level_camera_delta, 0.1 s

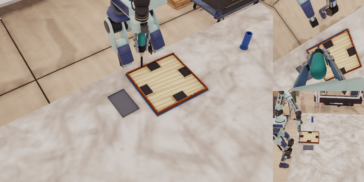R 15 942 1046, 0 100 1, 95 0 30, 35. Base. Camera 1099, -1 78 63, 100 1 0

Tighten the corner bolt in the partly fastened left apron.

R500461501500500500465 B500500500
